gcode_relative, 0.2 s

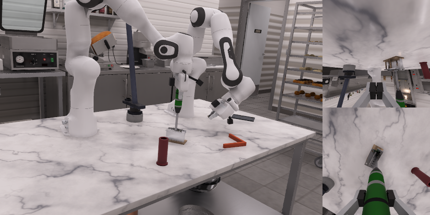R 396 -21 998, -1 0 -100, 84 -54 -1, 35. L 414 206 866, -39 -62 -68, 84 -54 1, 2. Camera 1328 -910 1257, -74 62 -25, 63 77 6

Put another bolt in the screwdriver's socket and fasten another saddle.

T1 G91 G1 X-0.2 Y0.6 Z-1.2 A0.0 B0.0 C0.0 S0.3
T2 G91 G1 X-3.4 Y-18.9 Z2.7 A-1.1 B1.5 C1.4 S0.0
